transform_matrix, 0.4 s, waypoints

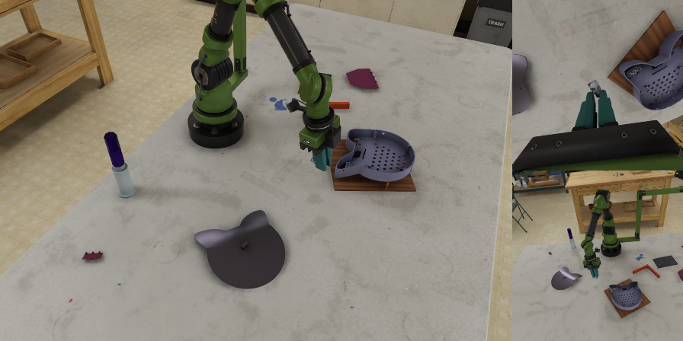R 375 -115 124, 18 10 -98, 26 96 15, 10. Camera 542 -841 811, -31 64 -70, 90 44 1
matrix: -0.950 0.257 0.176 0.375 0.277 0.955 0.102 -0.115 -0.142 0.146 -0.979 0.124; gripper: 0.010

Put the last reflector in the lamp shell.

matrix: -0.949 -0.231 0.215 0.388 -0.183 0.958 0.220 -0.055 -0.256 0.170 -0.952 0.130; gripper: 0.008
